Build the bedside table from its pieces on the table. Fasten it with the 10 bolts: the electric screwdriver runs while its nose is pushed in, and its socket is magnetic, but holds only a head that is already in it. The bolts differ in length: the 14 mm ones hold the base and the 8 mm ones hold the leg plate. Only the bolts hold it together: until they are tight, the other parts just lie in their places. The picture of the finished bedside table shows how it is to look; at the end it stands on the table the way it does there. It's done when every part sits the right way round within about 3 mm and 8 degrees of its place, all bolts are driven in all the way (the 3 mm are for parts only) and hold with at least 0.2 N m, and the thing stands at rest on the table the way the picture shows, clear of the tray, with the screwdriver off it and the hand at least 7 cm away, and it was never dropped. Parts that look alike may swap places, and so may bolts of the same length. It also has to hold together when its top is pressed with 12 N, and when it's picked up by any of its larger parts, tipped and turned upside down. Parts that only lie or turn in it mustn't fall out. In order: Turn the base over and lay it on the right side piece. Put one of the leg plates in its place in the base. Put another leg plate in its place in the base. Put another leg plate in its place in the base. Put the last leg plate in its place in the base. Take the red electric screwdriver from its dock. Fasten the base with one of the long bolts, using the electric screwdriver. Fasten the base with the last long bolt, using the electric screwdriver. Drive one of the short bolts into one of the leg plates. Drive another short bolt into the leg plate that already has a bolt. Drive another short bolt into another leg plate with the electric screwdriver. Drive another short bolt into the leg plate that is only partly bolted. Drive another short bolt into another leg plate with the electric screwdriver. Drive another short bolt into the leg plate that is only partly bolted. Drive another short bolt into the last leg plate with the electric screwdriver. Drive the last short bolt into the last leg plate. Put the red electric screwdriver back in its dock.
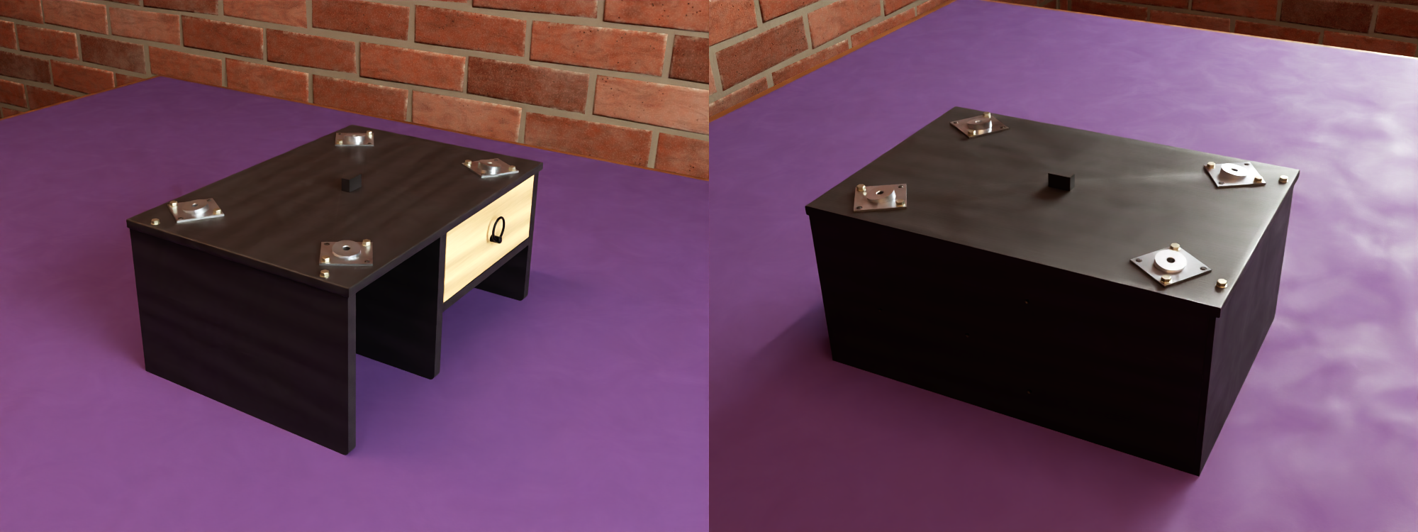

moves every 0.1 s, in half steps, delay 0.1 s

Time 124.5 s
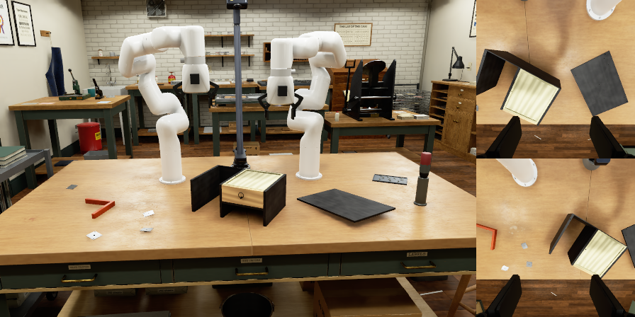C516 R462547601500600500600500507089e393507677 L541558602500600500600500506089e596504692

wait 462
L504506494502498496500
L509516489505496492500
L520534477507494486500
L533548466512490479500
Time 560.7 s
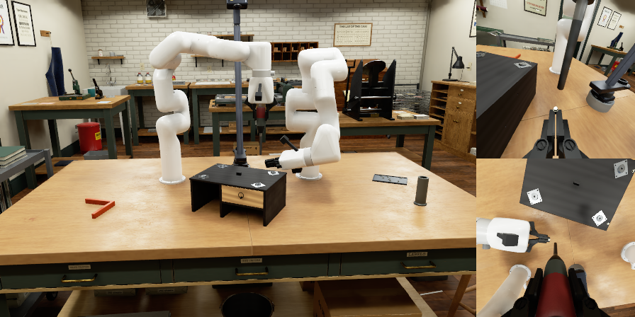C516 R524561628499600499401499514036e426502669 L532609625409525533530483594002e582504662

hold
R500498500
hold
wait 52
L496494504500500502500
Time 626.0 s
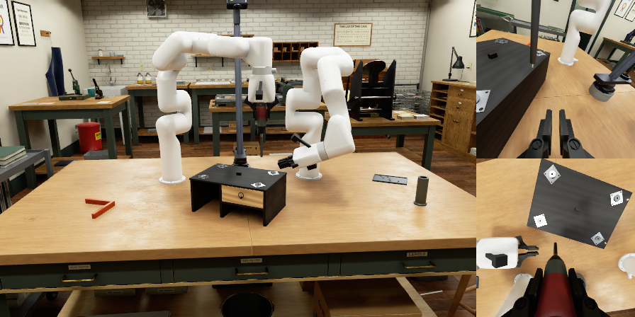C516 R523557604499600499401499514036e434504660 L549608615412540526514469594010e587503667

R495500403 L579512458545472465500
R493504401 L581512464545472465500
R491506401 L587514466543470465500
R491510405 L586516472543468467500
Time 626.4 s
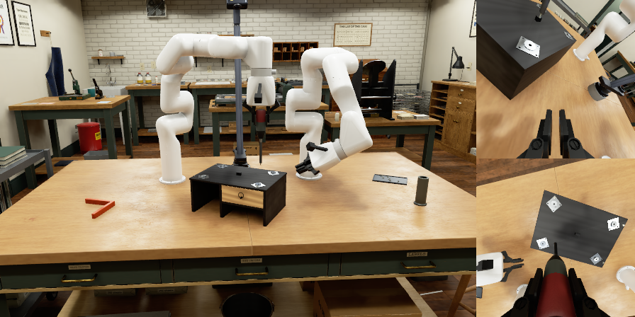C516 R522558582499600499401499514036e441508650 L567610607419554523483440578010e588504664

R491514409e533526458 L590516477541466467500e498506480
R490520421 L591516487541464467500
R494520441 L593514493538462469500
R497518462 L594514499536460469500
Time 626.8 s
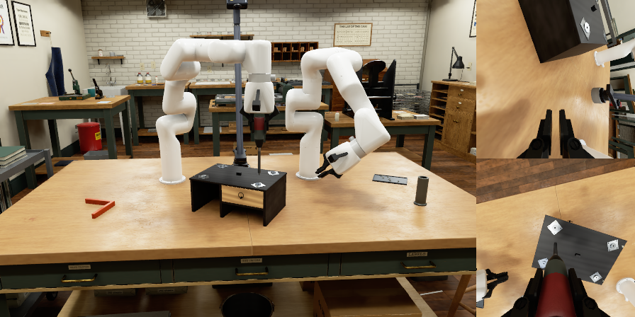C516 R520561567499600499401499514036e447513643 L584613603426564521452429551010e588505661

R499512482 L592512503534460468503
R504504496 L596512507532458470503
L597512511532456470503
L595514521530454470497
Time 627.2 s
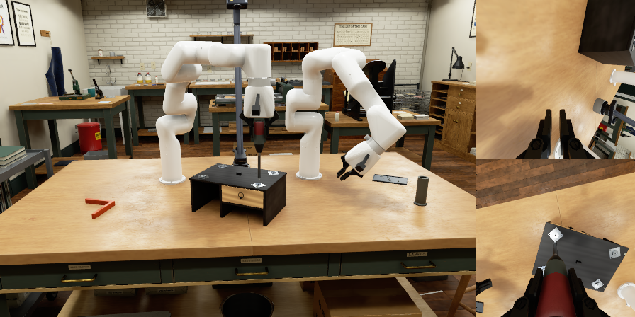C516 R520564563499600499401500514036e448515640 L605616604436575517426434513013e590505659

L594516529528452470500
R500498500 L588514535526452474500
L587514541526450474500
L587512547524450474500
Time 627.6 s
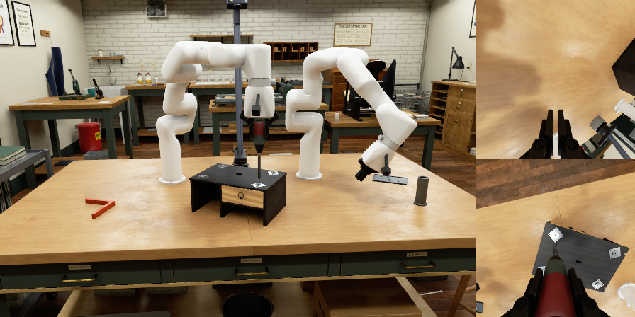C516 R520564563499600499401500514036e448515640 L626619611447584513417452471006e592506659

L582512550522448474500e503496514
L580512556520448473500
L580516562518446473500
L573516566514448475500
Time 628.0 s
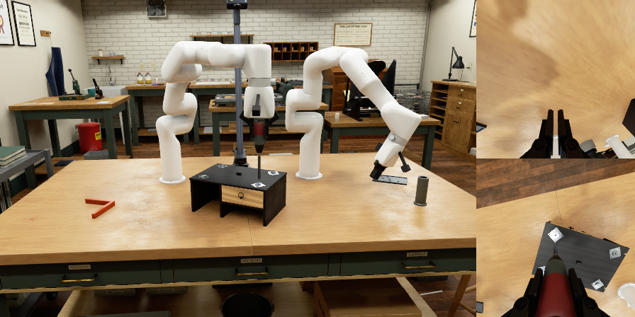C516 R520564563499600499401500514036e448515640 L645622623460591508430476433006e593505662

L565516571514448477500
L561516573512446479500
L559516575510444479500
L554514580508444479500
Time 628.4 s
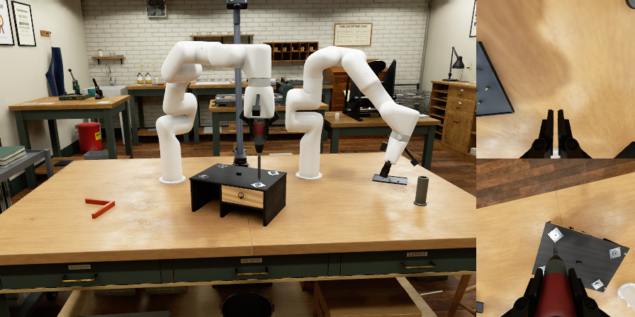C516 R520564563499600499401500514036e448515640 L659626638473596504461493408006e595504667

L548510584505446480500
L540512585503448480500
L532516581503450482500
L521522562501462486500
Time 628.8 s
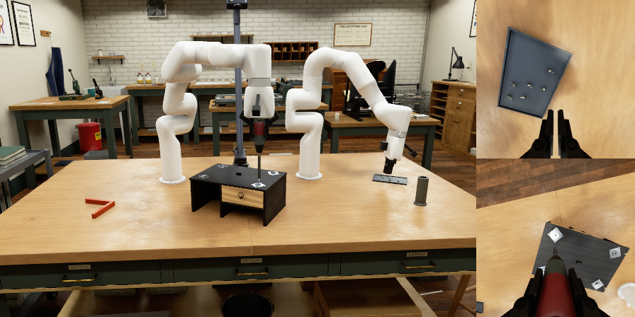C516 R520564563499600499401500514036e448515640 L669628657487599499501499400006e597503680

L517524541501474490500e502502452
L510522523500486494500
L504518506
L500514504502500500500
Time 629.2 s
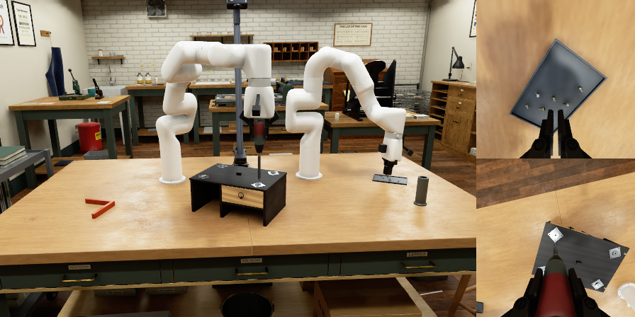C516 R520564563499600499401500514036e448515640 L673633666493600498519499402006e597503675

hold
hold
hold
hold
hold
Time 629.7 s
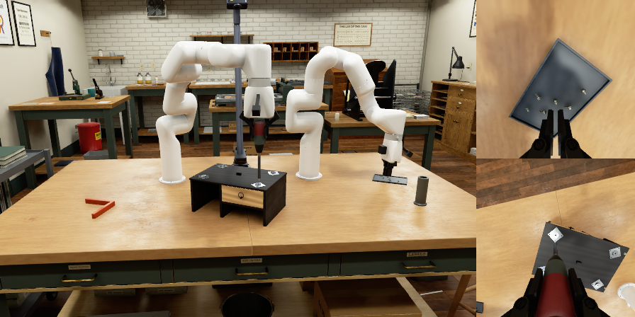C516 R520564563499600499401500514036e448515640 L672634665493600499518500402006e598504670

hold
hold
hold
hold
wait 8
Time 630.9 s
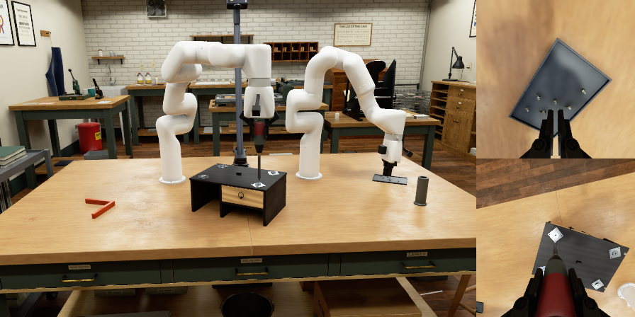C516 R520564563499600499401500514036e448515640 L672634665493600499518500402006e598504670

hold
hold
hold
hold
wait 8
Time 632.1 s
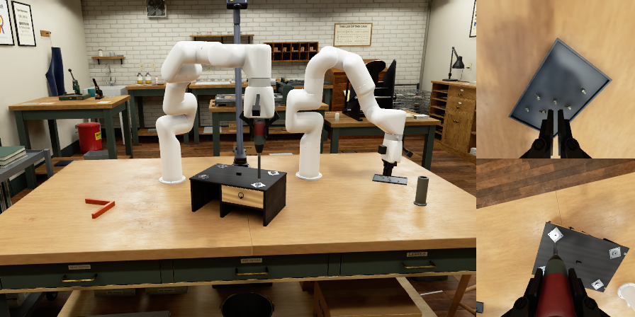C516 R520564563499600499401500514036e448515640 L672634665493600499518500402006e598504670

hold
hold
hold
hold
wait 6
